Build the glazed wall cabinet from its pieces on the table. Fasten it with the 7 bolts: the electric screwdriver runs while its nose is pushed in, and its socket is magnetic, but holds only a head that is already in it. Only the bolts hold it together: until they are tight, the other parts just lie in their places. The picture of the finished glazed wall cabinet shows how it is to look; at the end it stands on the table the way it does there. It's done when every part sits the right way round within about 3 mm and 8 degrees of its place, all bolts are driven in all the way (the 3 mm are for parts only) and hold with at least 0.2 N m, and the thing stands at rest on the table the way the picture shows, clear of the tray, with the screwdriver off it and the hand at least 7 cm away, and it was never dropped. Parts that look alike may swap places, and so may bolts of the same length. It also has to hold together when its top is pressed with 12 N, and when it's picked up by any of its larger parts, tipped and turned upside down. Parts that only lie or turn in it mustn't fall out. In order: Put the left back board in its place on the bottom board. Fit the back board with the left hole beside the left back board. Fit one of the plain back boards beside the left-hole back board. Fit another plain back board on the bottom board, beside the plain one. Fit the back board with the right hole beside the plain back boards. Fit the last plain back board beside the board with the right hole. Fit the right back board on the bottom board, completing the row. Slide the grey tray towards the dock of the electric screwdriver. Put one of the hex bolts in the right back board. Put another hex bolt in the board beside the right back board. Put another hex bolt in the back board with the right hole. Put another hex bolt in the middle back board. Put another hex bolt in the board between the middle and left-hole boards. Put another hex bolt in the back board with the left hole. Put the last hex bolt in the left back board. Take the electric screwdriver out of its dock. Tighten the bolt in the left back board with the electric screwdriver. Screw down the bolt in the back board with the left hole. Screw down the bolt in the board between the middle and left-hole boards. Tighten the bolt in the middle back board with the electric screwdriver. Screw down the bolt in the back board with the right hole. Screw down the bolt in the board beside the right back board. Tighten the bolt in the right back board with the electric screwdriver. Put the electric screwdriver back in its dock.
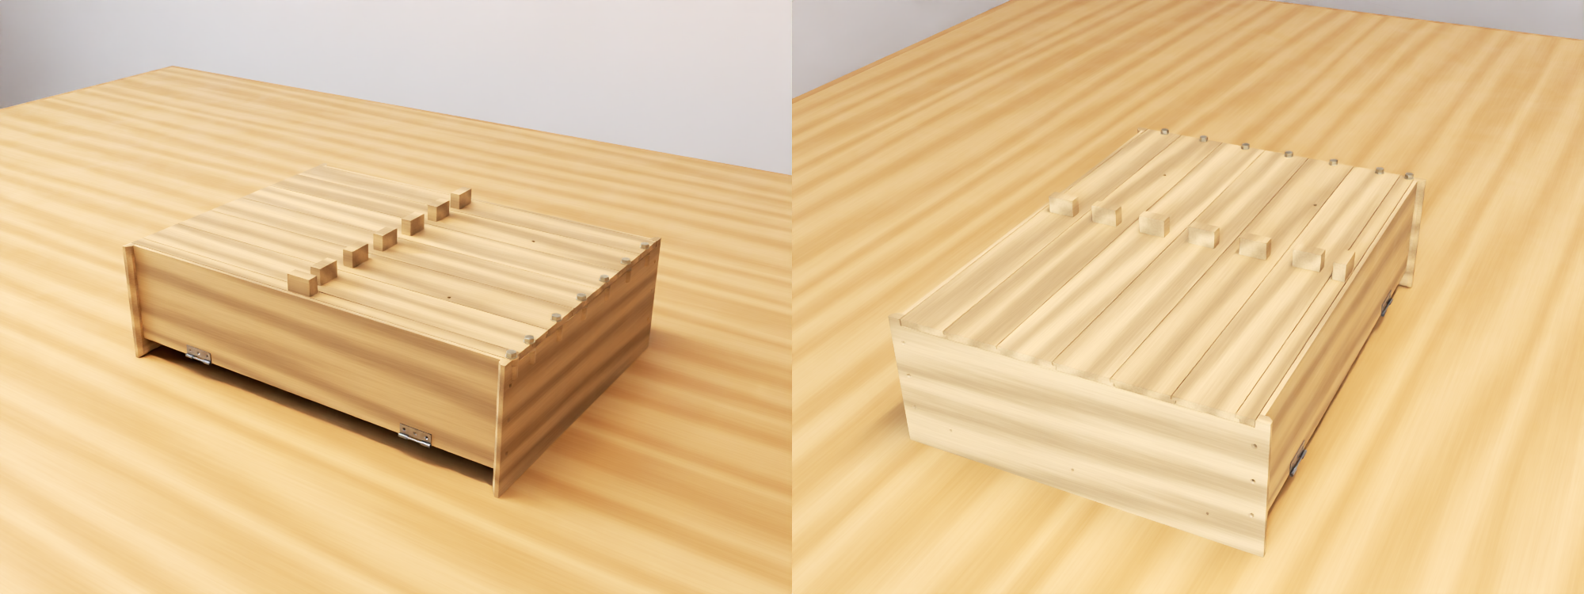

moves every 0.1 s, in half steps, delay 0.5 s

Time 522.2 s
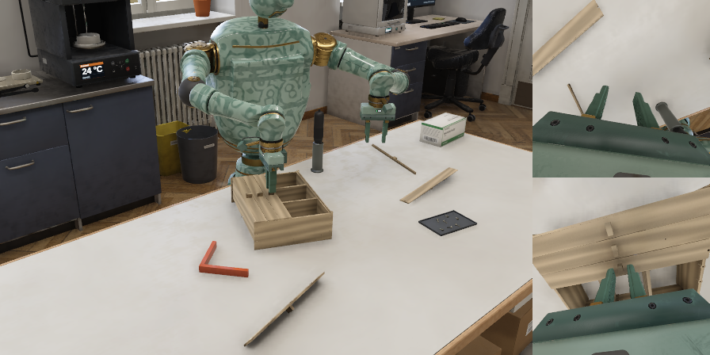C524 R505683631500600501475499597022e445618671 L599672697500600500401500511044e625637762

R439490552503486501500 L593508505499534498500
R441488551503486501500 L594506503499534498504
R441488551502486499500 L595508500499534498500e489514483
R441490547502486499500 L589508498499532498500
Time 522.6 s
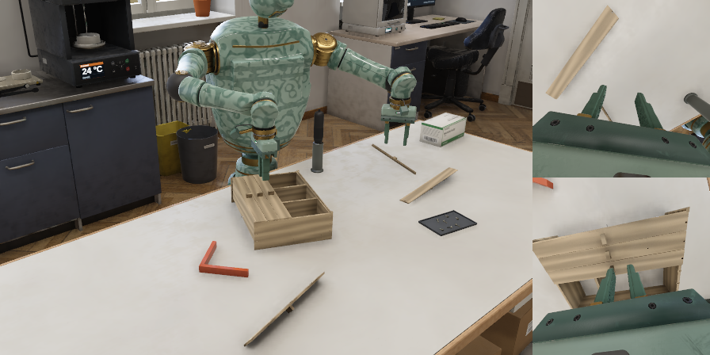C524 R498676636500600500470500595022e437615671 L615674697500600500405500531051e626638766

R447492541503488501500 L582508498501528497500
R457492534501490502500 L570508500500524496504
R466494527501492502500 L552506500498520496500
R477496517 L534502500499514498500
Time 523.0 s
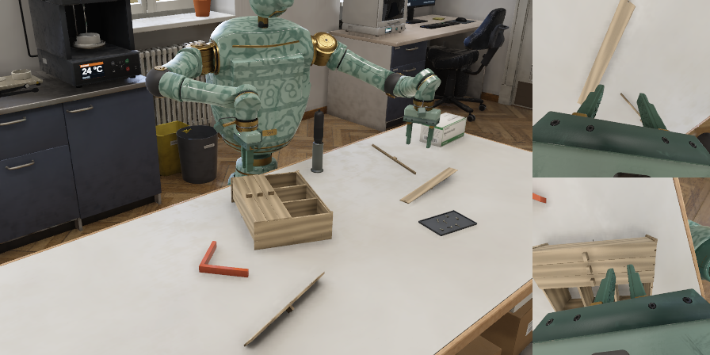C524 R486674647501600500460500592022e420612674 L635676698499600500416499554059e625641767

R489500508502498499500
L504498498
hold
R501498502
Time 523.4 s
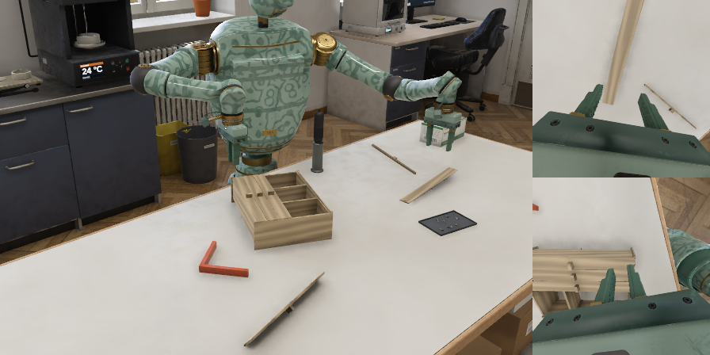C524 R475672655501600500452500588022e408611679 L652678698499600500428499570063e623642762

hold
hold
hold
hold
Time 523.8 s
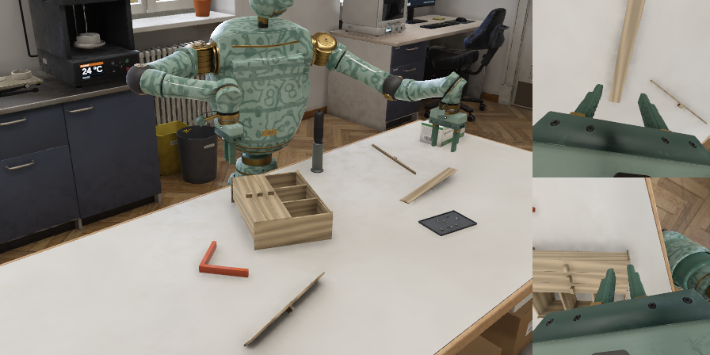C524 R473672657501600501451500587022e404611680 L655678698500600500432500573063e622641760

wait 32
L500506500
L500522500
L501542502
L500560500
L503576501
L504582500
L503576501
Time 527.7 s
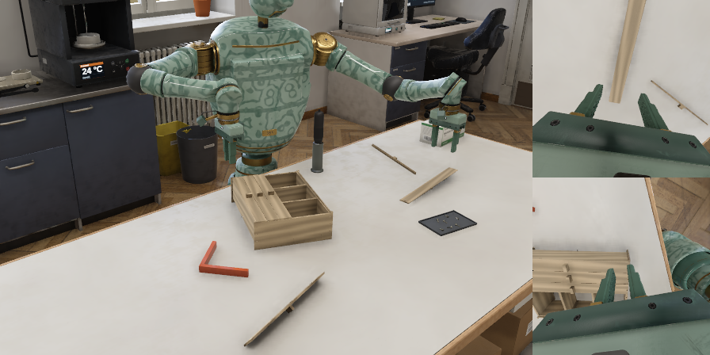C524 R473672657501600501451500587022e405611680 L655680698500600500431500573063e622642760

L503564501
L501550502
L500536500
L499522503
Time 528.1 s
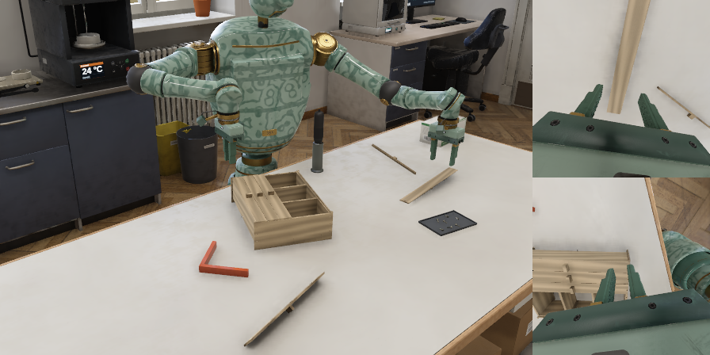C524 R473672657501600501451500587022e405611680 L655693698499600500431499573063e620646760

L499510503
hold
hold
hold
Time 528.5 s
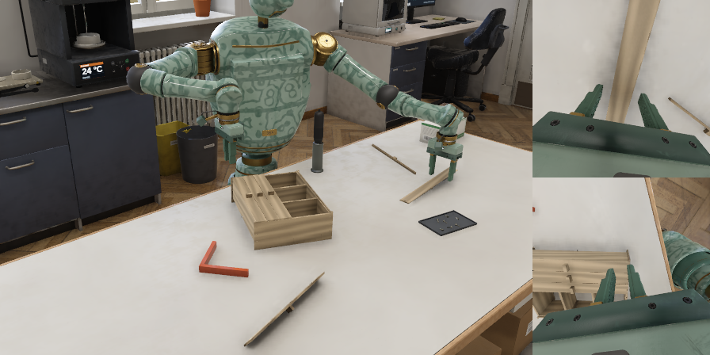C524 R473672657501600501451500587022e405611680 L656707698499600500431500573063e617650758

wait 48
L500498500500500500460
L500498500500500500460
L500500500500500500460
L500500500500500500464
R501498502 L498496501
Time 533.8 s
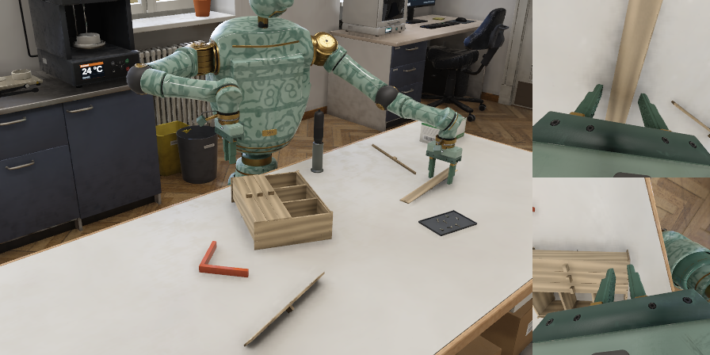C524 R473672657501600501451500587022e405611680 L656708698500600500431500573063e616651759

R511496508506502495500 L500484500
R522492516514504488505 L500468500
R535486524523506479500 L494446501496500502500
R549482533530506471500 L485432501493504504500
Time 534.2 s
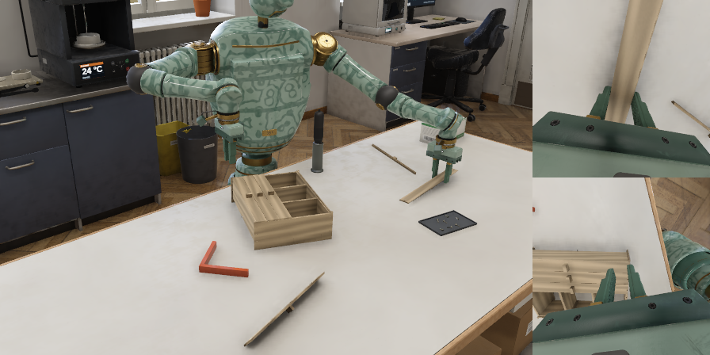C524 R473672657501600501451500587022e405611680 L656708698500600500431500573036e616651759

R561476538536508465500 L461430498484514508500
R568472539540510464500 L434432494475522513500e508518550
R569468541540510461500 L414440491468528517500
R567466542540510461505 L403444487463530519500
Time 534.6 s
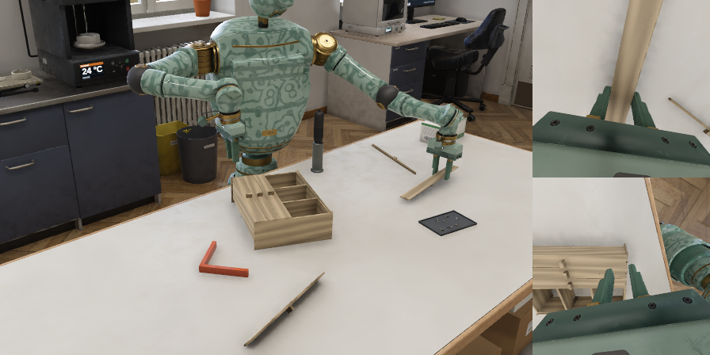C524 R477671659507599508453496588027e405611680 L655704697500600500431500573036e617650759

R567464542542510460500 L400446487463532519500
R567464542542510460500 L401448488463532519500e487528536
R566466540542512460500 L402448490461532520500
R566464540542512460500 L399446492461532520500
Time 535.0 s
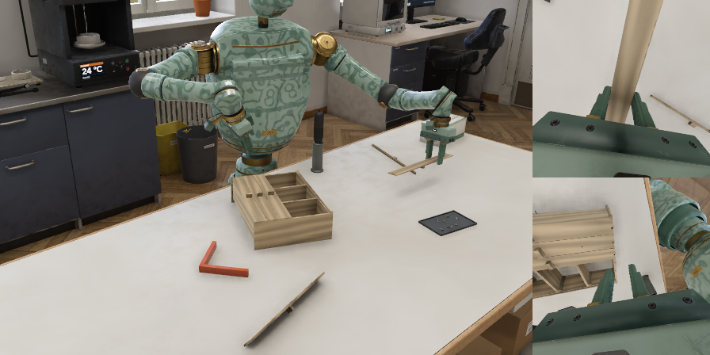C524 R490666667532589532456484588027e406614680 L645689697493599486440508580036e620651767

R565464538542510460500e515564508 L399446492461532520500e472536512
R564464536542510460504e524586515 L398448490461532520500
R565464534542510460500e532606526 L401448491463532519500
R563462535542510460500e540614538 L400444494462532518500
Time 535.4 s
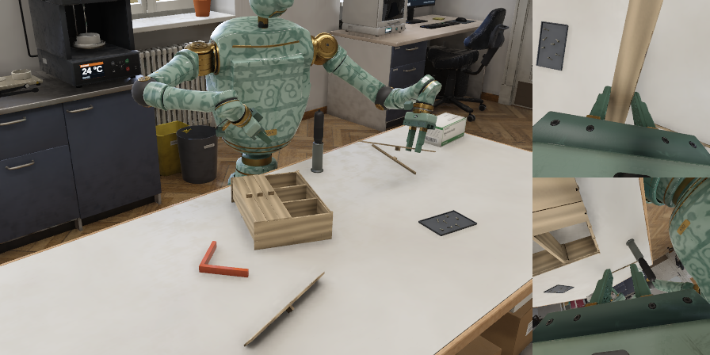C524 R506658676560559554456469584032e408624680 L622677694473588461459526587036e618658779

R564460536540512461500e550618548 L402444497460532519500
R565460538540512461500e563618560 L402444497460532519500
R564464536534510466500e571604562 L403444496463532519500
R561468536527508474500e574584560 L404442498463532519500
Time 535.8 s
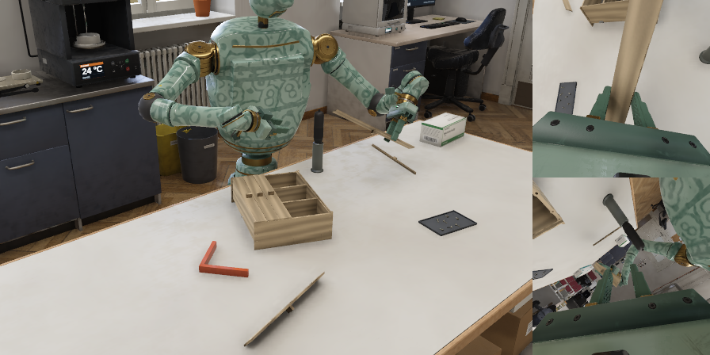C524 R518651683575526561452459577032e411635681 L604667692454572448473544586036e613664781

R557474536517504484500 L411444499464530517500
R550480535509502491503e551528523 L421448501467526515500
R539486527 L439460500475520513500
R526490520500502500495 L456472503482514509500
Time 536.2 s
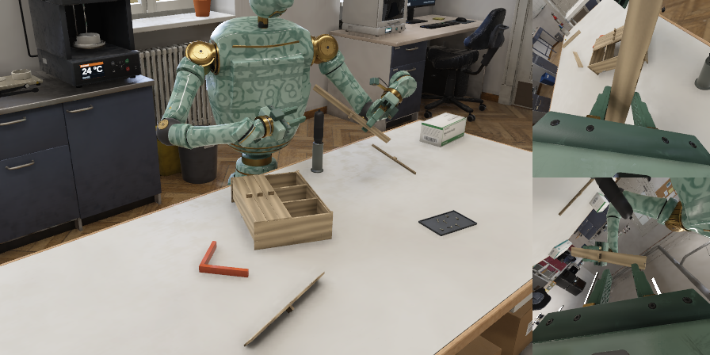C524 R532643690581487557444452568036e422659690 L583656692434550444485564575036e604672778

R513494511 L477484503491508505500
R505498504500500500500 L490494503
hold
hold
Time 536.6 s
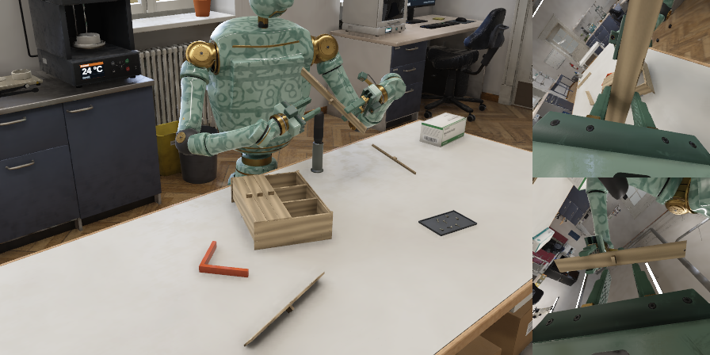C524 R545637697580472553441451564039e437671699 L564644691417526451491581558036e593677770

R498498501
hold
hold
hold
